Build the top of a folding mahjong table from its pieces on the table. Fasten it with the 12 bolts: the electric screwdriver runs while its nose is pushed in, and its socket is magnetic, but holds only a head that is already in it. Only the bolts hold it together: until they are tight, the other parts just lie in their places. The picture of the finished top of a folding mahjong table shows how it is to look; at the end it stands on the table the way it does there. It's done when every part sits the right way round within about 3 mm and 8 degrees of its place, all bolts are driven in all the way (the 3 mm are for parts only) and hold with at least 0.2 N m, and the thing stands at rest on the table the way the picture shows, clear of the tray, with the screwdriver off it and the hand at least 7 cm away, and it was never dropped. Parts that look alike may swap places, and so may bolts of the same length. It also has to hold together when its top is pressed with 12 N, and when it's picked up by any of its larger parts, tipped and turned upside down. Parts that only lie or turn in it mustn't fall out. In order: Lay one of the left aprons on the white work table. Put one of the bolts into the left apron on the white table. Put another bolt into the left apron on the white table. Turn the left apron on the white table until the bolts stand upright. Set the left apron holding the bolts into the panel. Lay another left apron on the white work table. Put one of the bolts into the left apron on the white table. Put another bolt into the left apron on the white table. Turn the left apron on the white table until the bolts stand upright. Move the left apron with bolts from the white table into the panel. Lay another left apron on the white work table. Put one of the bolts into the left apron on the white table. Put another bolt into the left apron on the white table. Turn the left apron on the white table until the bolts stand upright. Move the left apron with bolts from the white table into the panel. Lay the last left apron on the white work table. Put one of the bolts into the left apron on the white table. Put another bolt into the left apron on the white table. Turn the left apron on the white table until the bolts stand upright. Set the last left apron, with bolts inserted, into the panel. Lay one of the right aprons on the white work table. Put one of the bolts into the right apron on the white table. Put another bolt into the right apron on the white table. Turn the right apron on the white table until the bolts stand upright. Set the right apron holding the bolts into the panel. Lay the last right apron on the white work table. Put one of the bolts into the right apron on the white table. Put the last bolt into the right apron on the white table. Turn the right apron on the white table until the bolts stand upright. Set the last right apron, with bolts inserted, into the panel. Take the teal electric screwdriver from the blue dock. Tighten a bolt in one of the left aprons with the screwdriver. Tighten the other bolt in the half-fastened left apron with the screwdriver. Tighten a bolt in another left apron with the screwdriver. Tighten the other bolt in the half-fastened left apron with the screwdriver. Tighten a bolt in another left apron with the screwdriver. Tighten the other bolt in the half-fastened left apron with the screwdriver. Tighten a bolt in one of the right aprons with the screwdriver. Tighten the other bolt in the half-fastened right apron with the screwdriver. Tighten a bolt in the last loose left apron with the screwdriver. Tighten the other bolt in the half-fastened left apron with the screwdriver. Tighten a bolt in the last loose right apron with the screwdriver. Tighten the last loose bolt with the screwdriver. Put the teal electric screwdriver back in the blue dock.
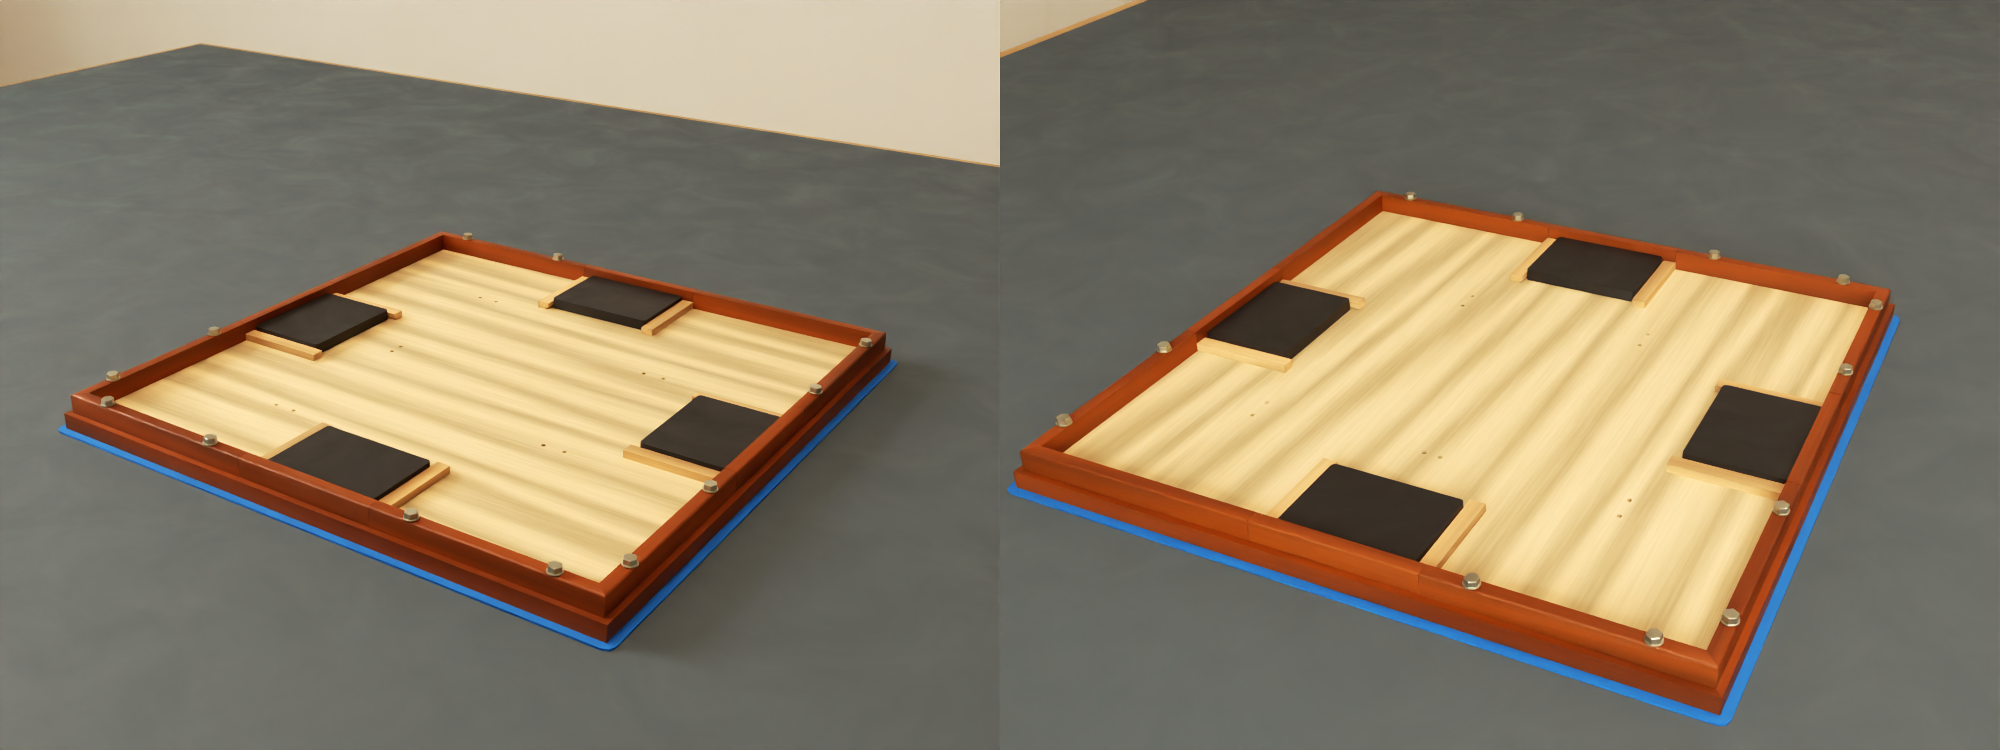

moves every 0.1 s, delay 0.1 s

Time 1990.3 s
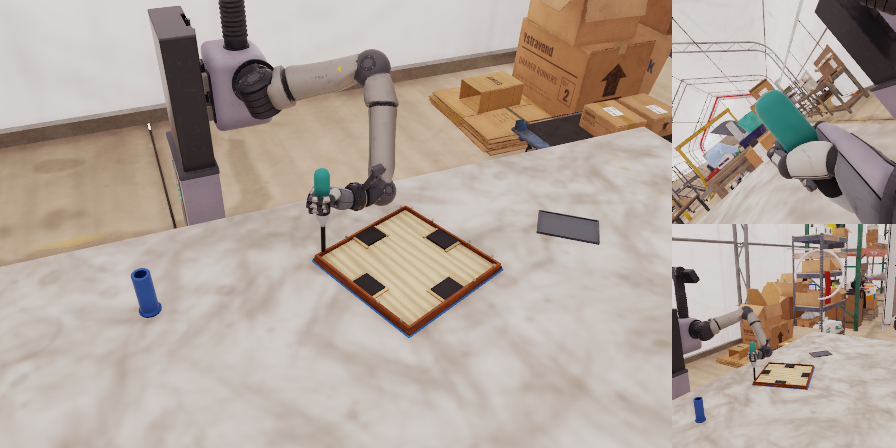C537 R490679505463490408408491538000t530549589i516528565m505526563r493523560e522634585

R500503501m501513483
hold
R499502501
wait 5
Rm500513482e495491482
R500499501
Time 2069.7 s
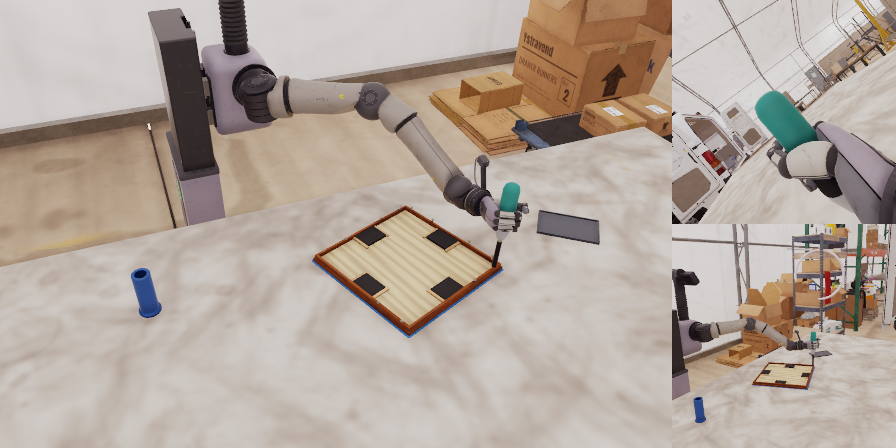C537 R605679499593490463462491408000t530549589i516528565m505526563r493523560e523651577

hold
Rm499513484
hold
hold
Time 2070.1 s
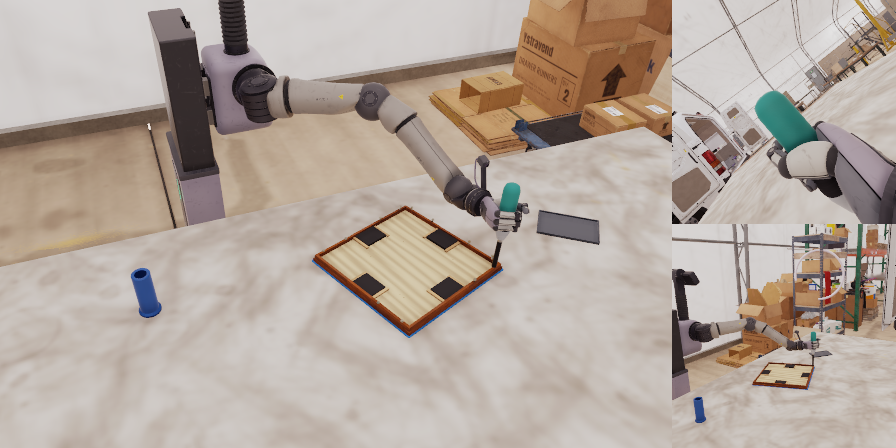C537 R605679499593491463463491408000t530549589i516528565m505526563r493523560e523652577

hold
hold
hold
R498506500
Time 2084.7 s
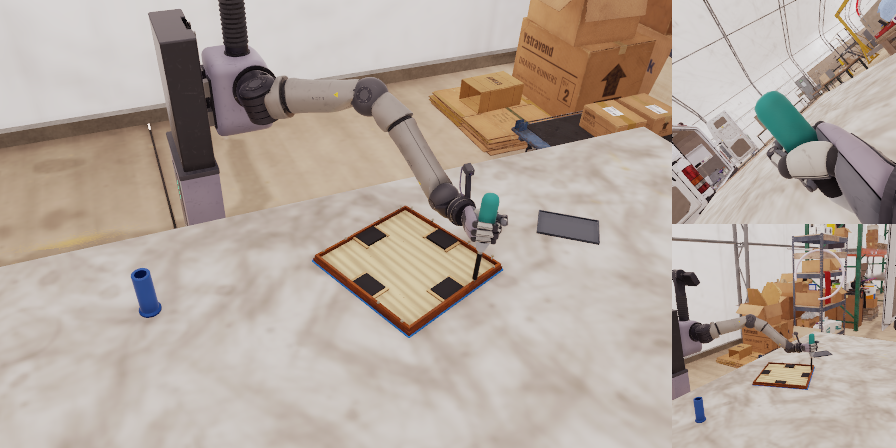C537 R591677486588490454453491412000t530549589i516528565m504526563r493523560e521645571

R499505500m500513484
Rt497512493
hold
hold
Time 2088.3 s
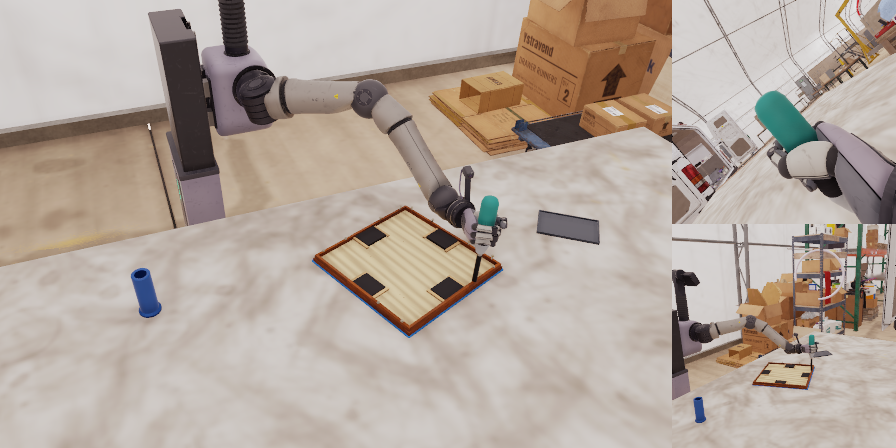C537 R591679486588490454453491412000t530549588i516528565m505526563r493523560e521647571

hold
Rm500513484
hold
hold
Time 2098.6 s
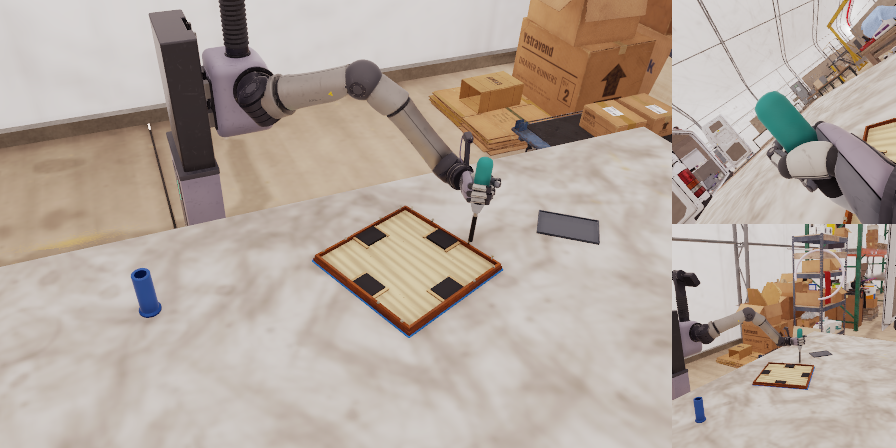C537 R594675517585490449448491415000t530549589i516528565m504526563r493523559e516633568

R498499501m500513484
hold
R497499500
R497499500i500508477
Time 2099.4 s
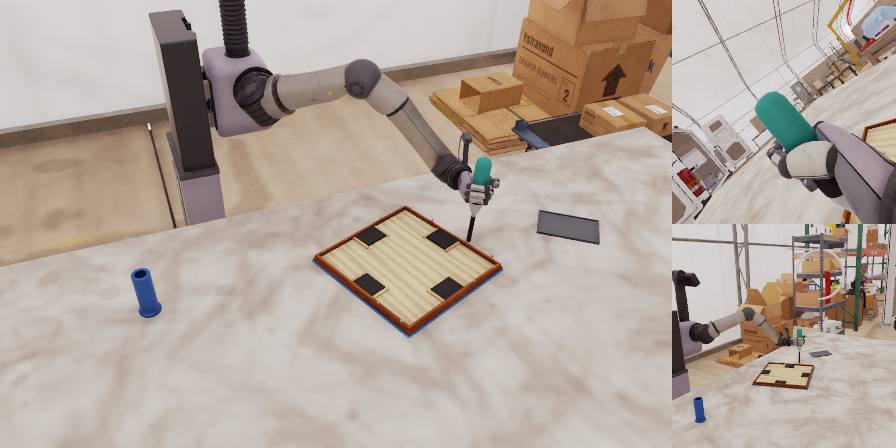C537 R593676517585490449448491415000t530549589i516528565m504526563r493523559e516633568

R498498502
R499498502
R499498502
Rr499512483
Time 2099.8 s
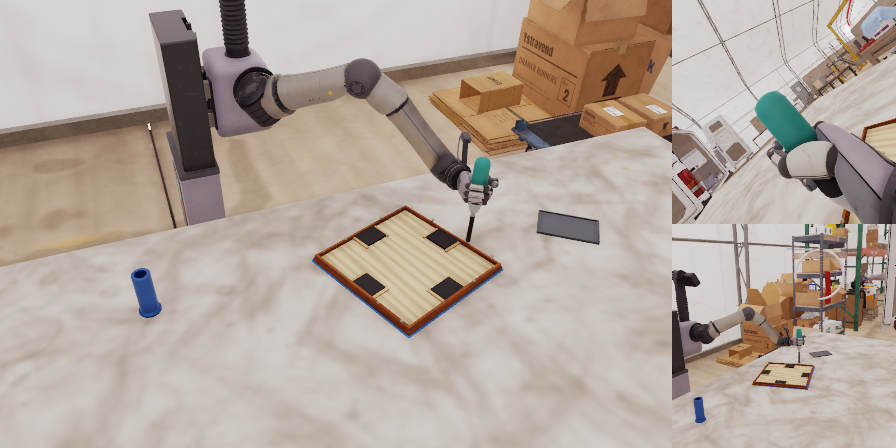C537 R592676518585490449448491415000t530549589i516528565m505526563r493523560e516632568

R499499500t497512493m500513484
R500501500
R500502499
R500501500501500500500t498512493
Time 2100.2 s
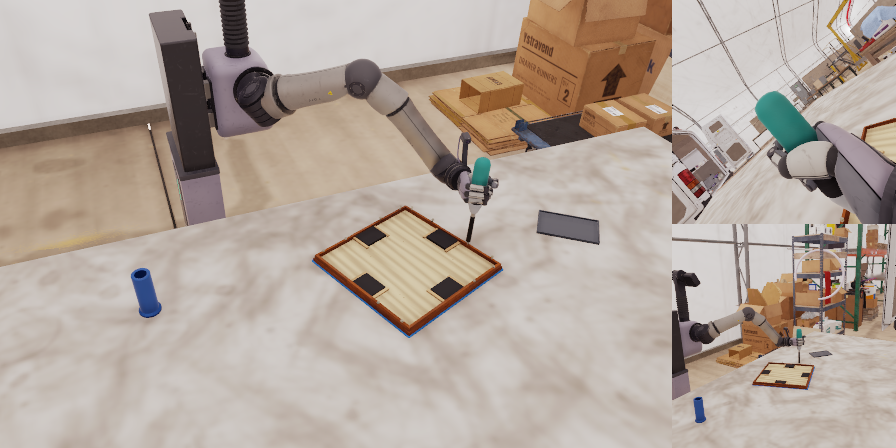C537 R592676518585489449448491415000t530549589i516528565m505526563r493523560e516633568

Rr498512483
hold
hold
R500499501
R499498501
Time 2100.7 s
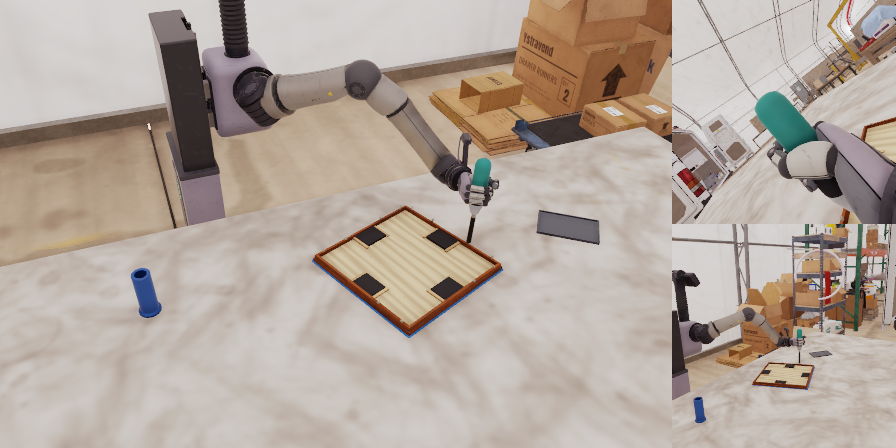C537 R593676517585490449448491415000t530549589i516528565m505526563r492523560e516633568

R499497500m499513484r499512483
Rt499512493i501508477
hold
hold
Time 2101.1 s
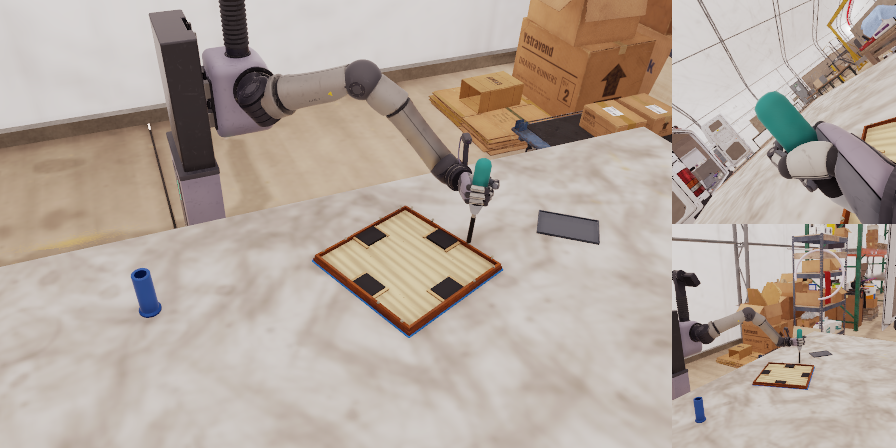C537 R593676517585490449448491415000t530549589i516528565m504526563r493523560e516633568

hold
hold
Rm500513484
hold
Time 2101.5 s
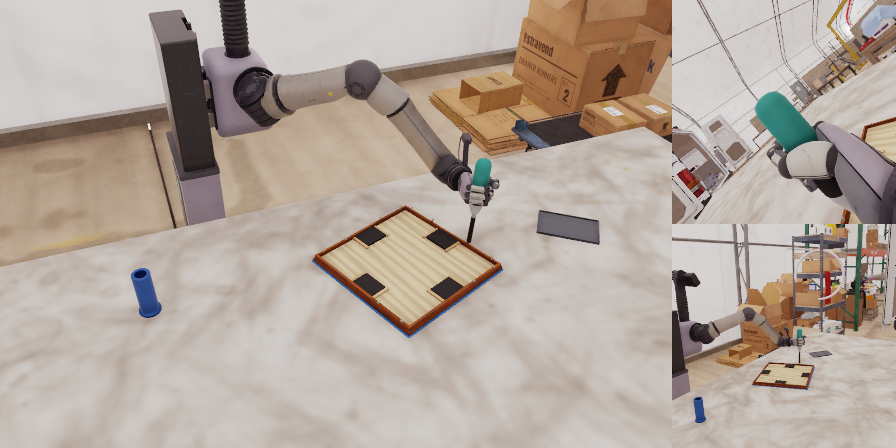C537 R593676517585490449448491415000t530549589i516528565m504526563r493523560e516633568

Rr500512483
Rm501513484
hold
hold
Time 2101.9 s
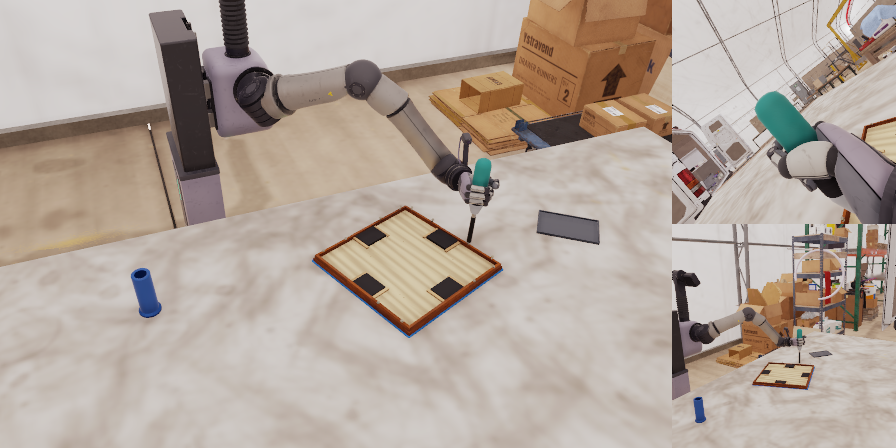C537 R593676517585490449448491415000t530549589i516528565m505526563r493523560e516633568

hold
R499500500r499512483
R499502500
R499504500
R500504500
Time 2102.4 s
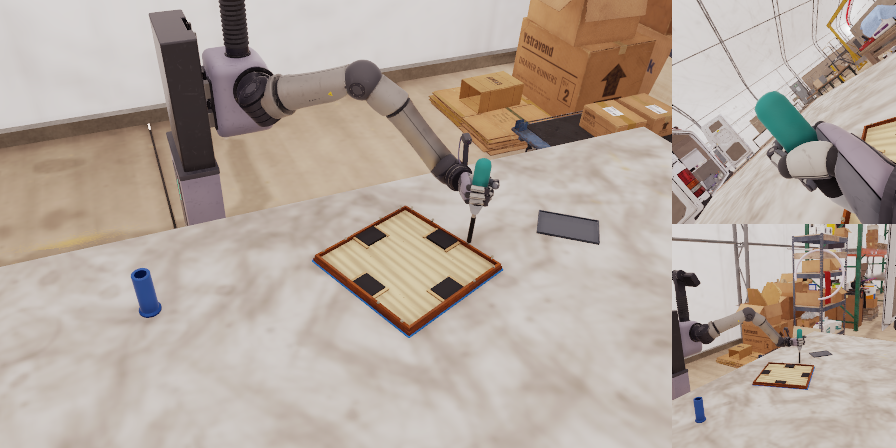C537 R593676517585490449448491415000t530549589i516528565m505526563r493523560e516633568

R500504500
R500504500m500513483
R500504500t498512493
R500504500
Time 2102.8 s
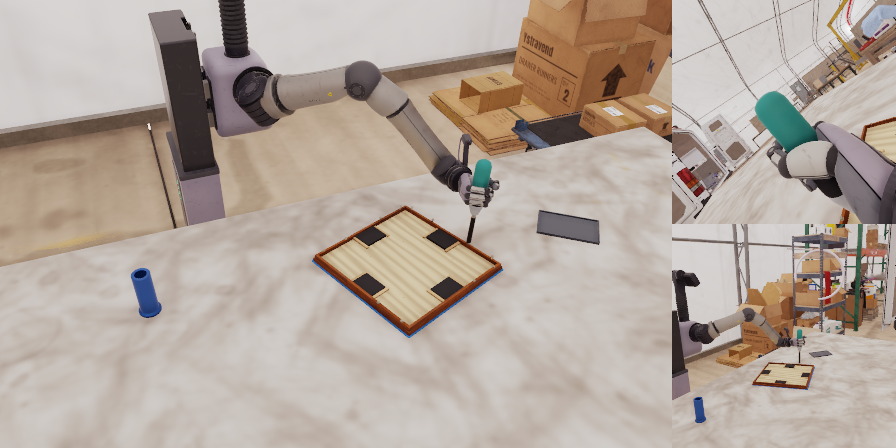C537 R593677517585490449448491415000t531549589i516528565m505526563r493523560e516634568

R500505500
hold
Rm499513484r498512483
R499504500
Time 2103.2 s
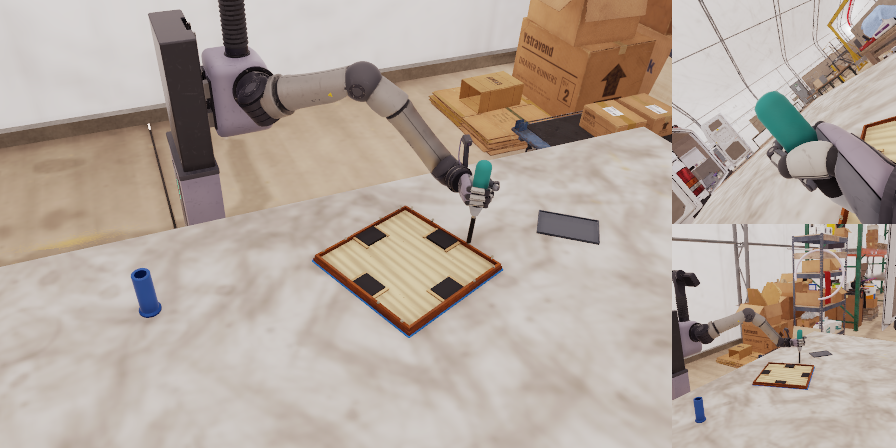C537 R593677517585491449448491415000t531549589i516528565m505526563r493523560e517634568

hold
R499505500
Ri500508477
hold
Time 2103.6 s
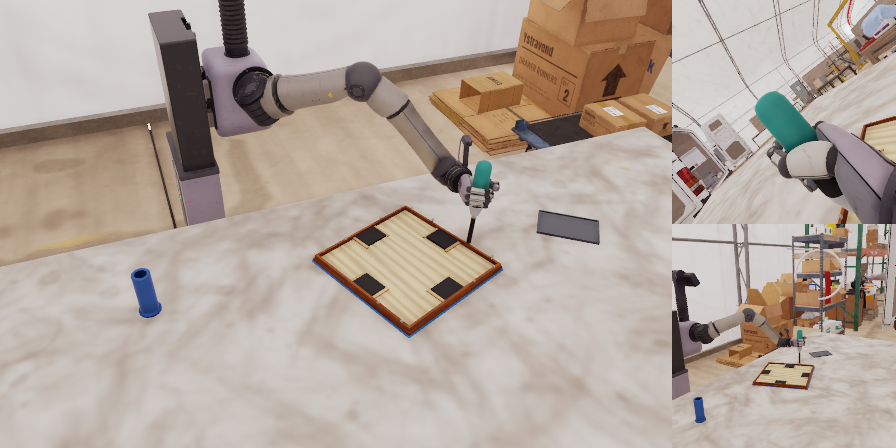C537 R593678517585491449448491415000t531549589i516528565m504526563r493523559e517635568

Rm500513484
R499505500
hold
hold
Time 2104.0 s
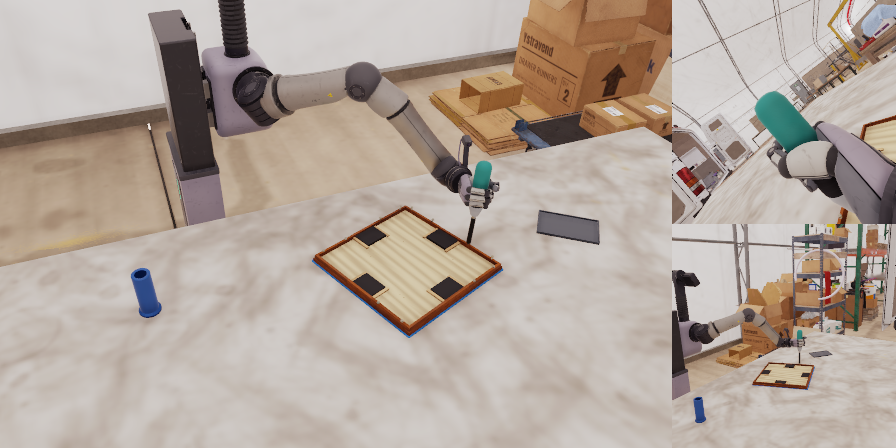C537 R593678517585491449448491415000t530549589i516528565m504526563r492523559e517635568

Rr499512482
R499505500
hold
hold
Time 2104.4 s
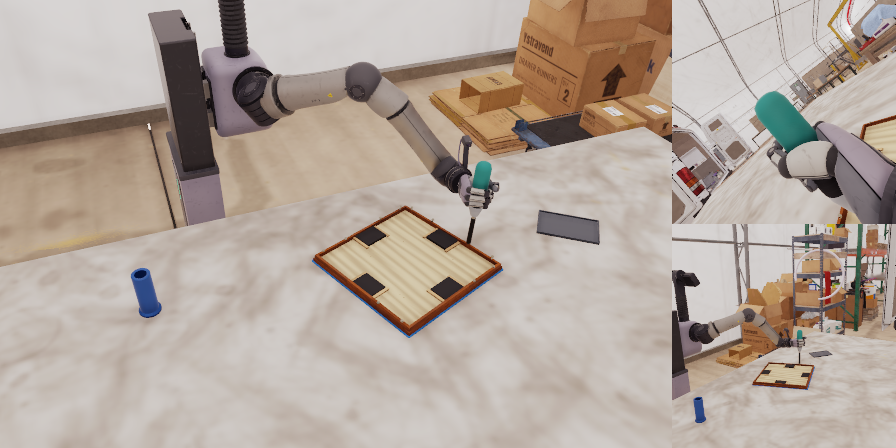C537 R593678517585491449448491415000t530549589i516528565m504526563r493523559e517635568

R499505500m501513484
Rr500512483
hold
R500505500
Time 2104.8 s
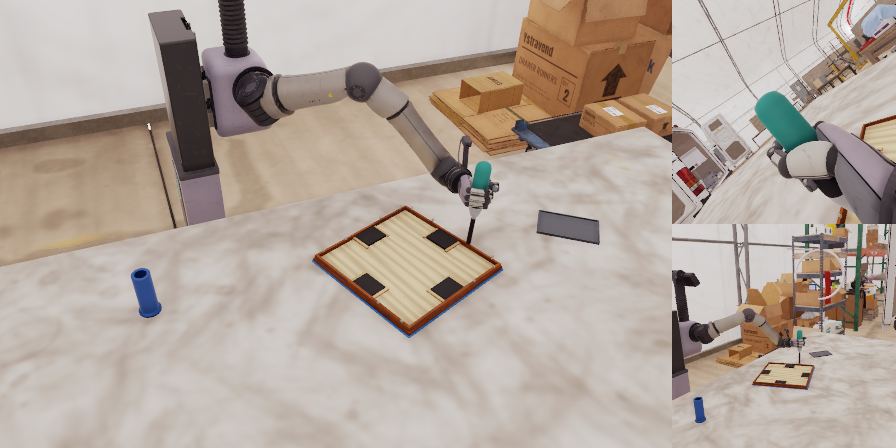C537 R593678517585491449448491415000t530549589i516528565m505526563r493523559e517635568

hold
hold
R499505500m500513484
Rr499512482
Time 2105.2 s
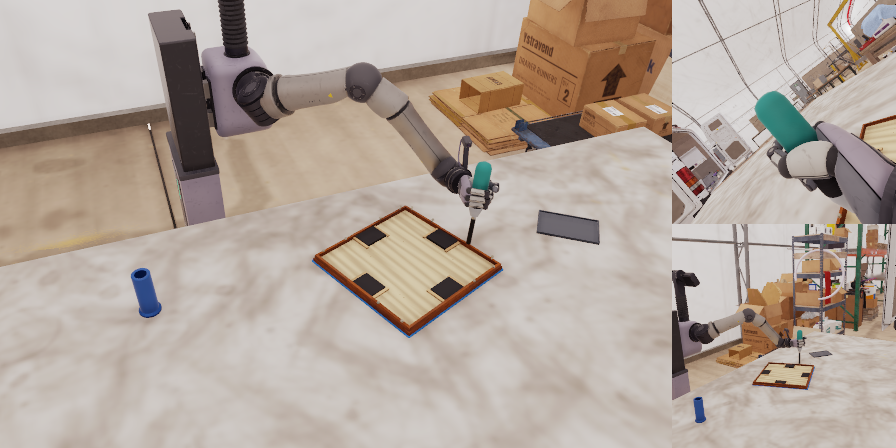C537 R593678517585491449448491415000t530549589i516528565m505526563r493523559e517635568

R499505500
Rm499513484
hold
hold
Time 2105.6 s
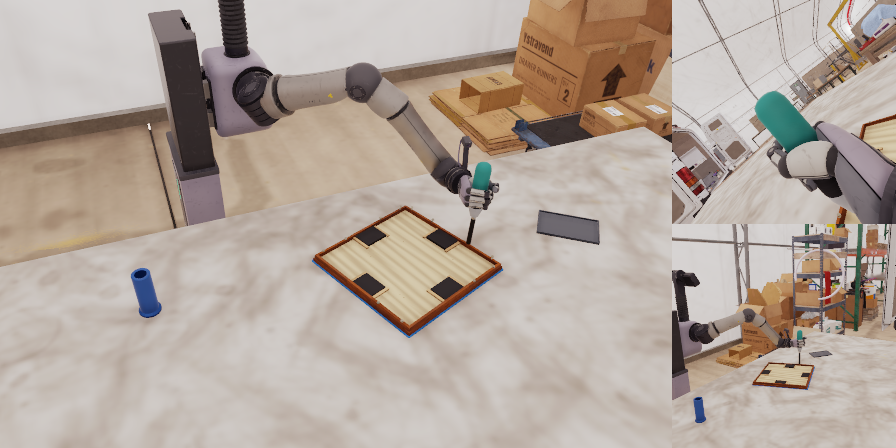C537 R593678517585491449448491415000t530549589i516528565m505526563r493523559e517635568

R499505501r498512482
hold
hold
R499505500
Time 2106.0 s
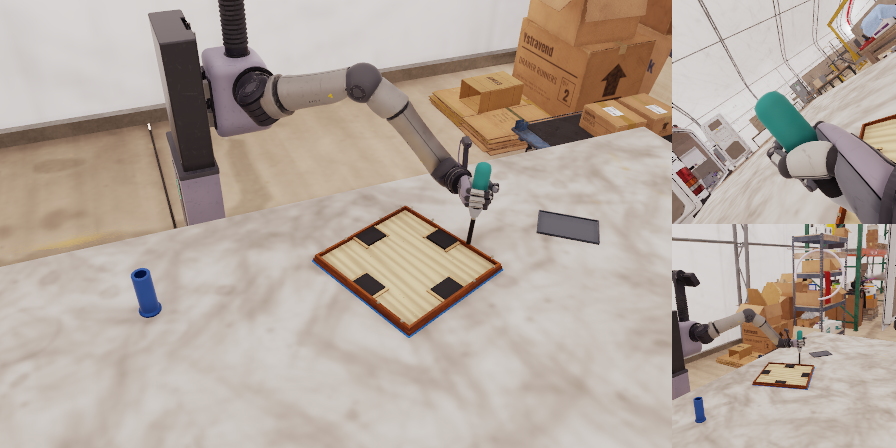C537 R593679517585491449448491415000t530549589i516528565m504526563r493523559e517635568

hold
R499505500
hold
Ri501508477m500514484
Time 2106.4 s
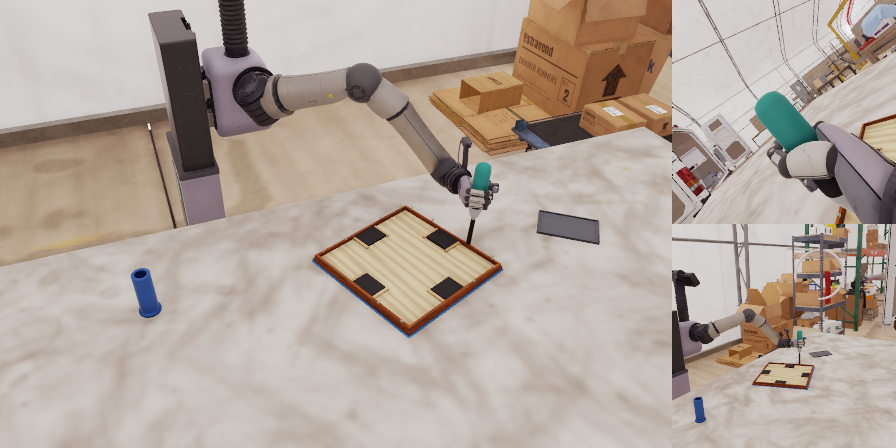C537 R593679517585491449448491415000t530549589i516528565m504526563r493523559e517635568

R500505500
Rr499512483
R499505500
R499505500
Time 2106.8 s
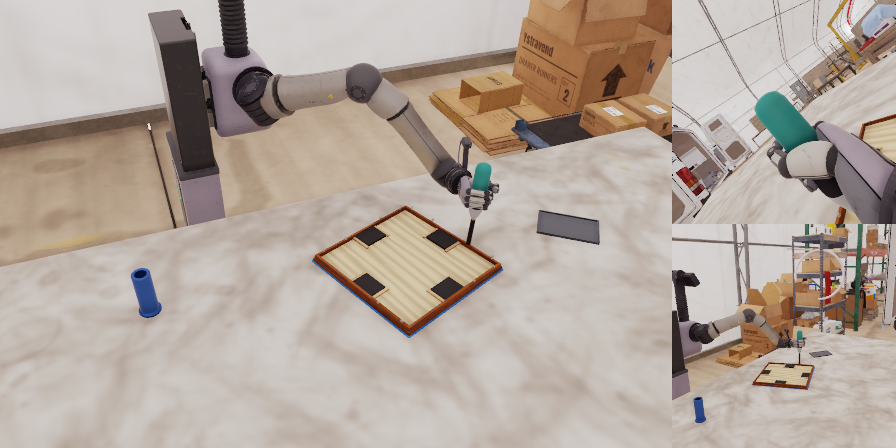C537 R593679517585491449448491415000t530549589i516528565m504526563r493523559e517636568

hold
Rt497512493
hold
Rm501514484
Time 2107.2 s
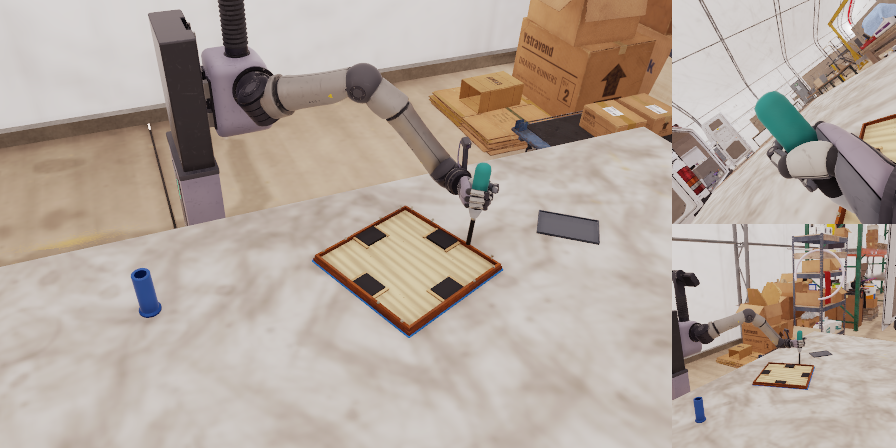C537 R593679517586491449449491415000t530549589i516528565m504526563r493523559e517635568

hold
hold
Rt498512493
R499506500
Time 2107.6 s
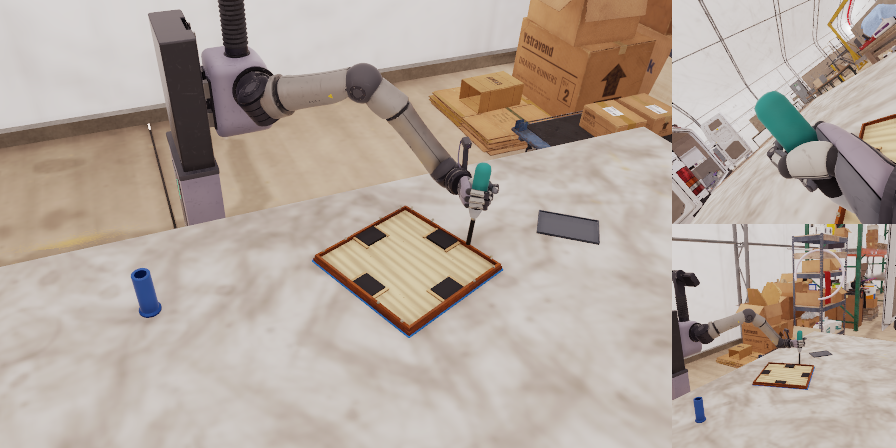C537 R593679517585491449448491415000t530549589i516528565m505526563r493523559e517635568

Rm500514484r500512483
R500505500i500508477
R500505500
Rm499514484
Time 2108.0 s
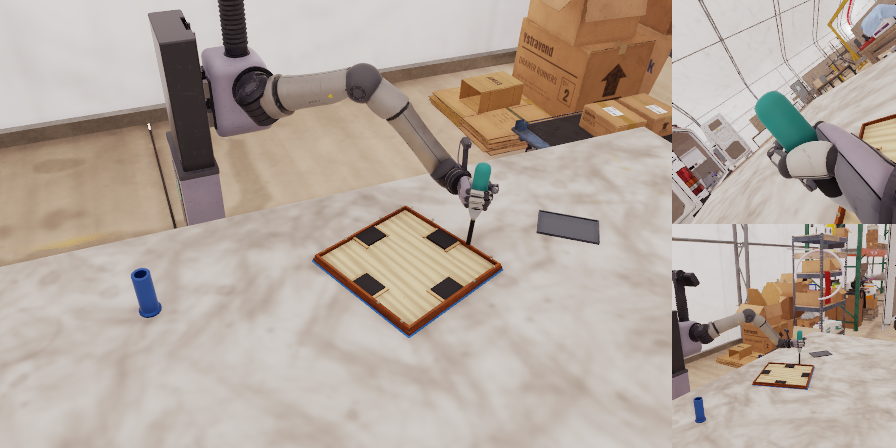C537 R593679517585491449448491415000t530549589i516528565m505526563r493523559e517636568

hold
hold
Rr499512482
hold
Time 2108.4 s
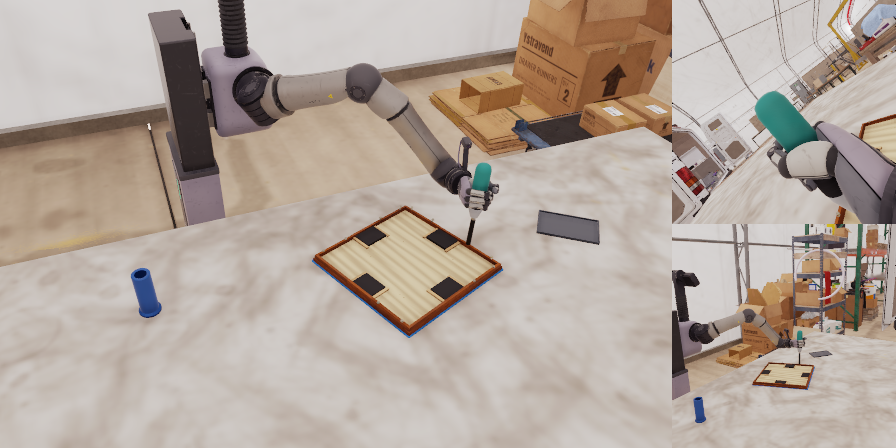C537 R593679517585491449448491415000t530549589i516528565m504526563r493523559e517636568

R499504500
R499501501t499511493
R499498501r498512483
R499497501
R498496501
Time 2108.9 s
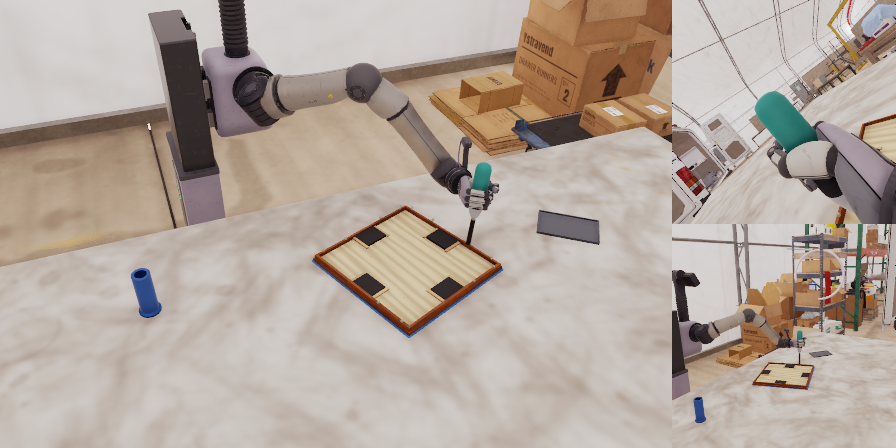C537 R593678517585491449448491415000t531550588i516528565m504526563r493523559e517635568

R498494501t498511494
R498493501
R499493501
hold
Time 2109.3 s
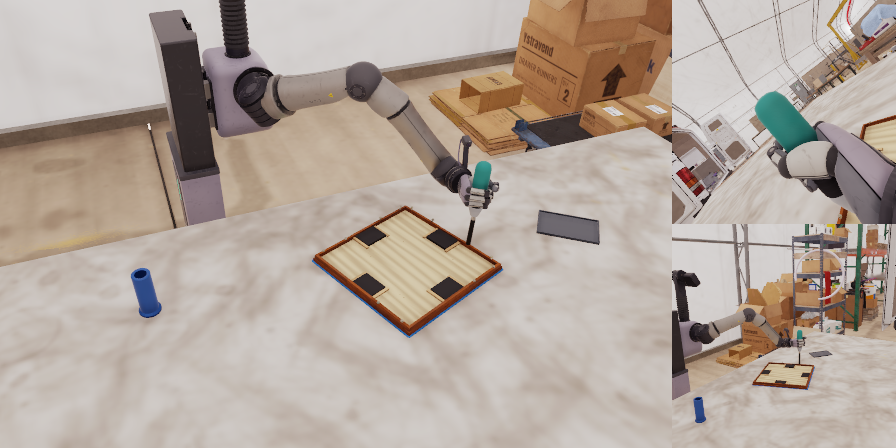C537 R593678517585490449448491415000t530550588i516528565m504526563r492523559e516634568

Rr499512483
Rm501514485
hold
hold
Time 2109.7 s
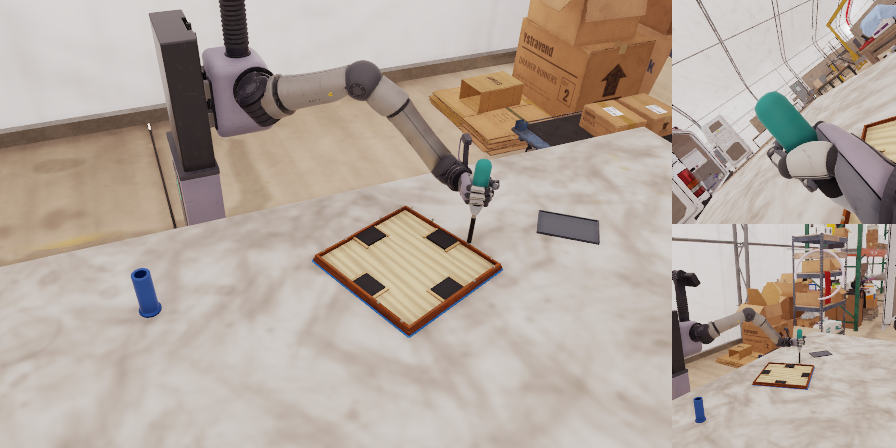C537 R593677517585490449448492415000t530550588i516528565m505526563r493523559e516634568

Rr500512483
hold
Rm500513484
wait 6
Ri501508477
Rr499512482
hold
hold
hold
Rm499513484
hold
R502497498500499500500
R506496494500497500500
R513494486500494500500
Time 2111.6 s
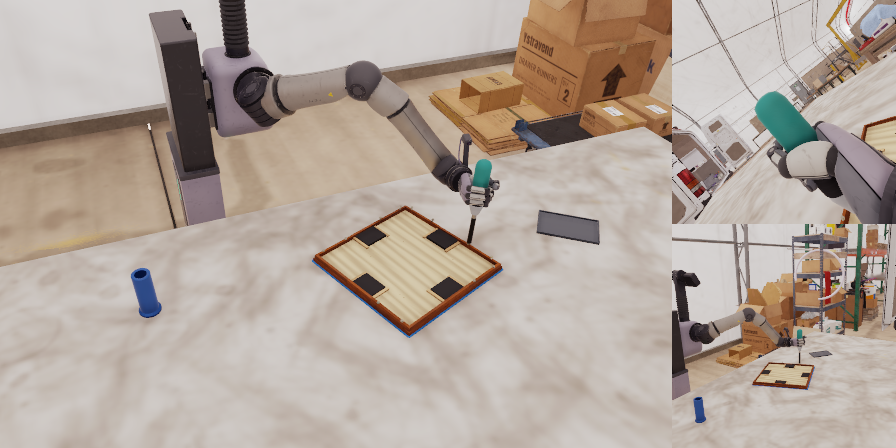C537 R594676517585489449448492415000t530550588i516528565m504526563r493523559e516634568

R520492479500491500500m500513484r498512483
R522491477500490500500
R521491478500490500500
R515493483500492501500
